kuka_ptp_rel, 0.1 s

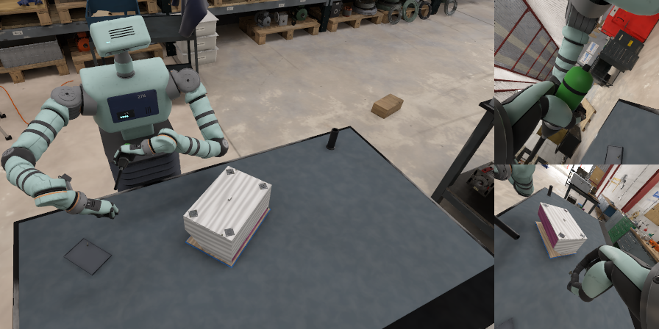R joints 76 53 -43 69 139 -101 -2, 571 -189 297, -20 7 -98, 36 93 -1, 0, tips 15 35 90, 16 45 91, 6 38 52. L joints 46 20 -39 122 95 -67 -11, 314 -116 268, 2 -61 -79, 25 77 -59, 0, tips 12 -34 103, 17 -39 104, 4 -37 101. Torso joints 248. Base. Camera 1314 -112 1151, -64 34 -69, 42 90 5

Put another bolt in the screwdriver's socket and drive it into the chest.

R: PTP_REL {A1 -0.73, A2 0.89, A3 0.14, A4 2.59, A5 -0.24, A6 0.91, A7 1.02}
L: PTP_REL {A1 -0.78, A2 0.19, A3 0.30, A4 -0.33, A5 1.30, A6 0.12, A7 -3.43}
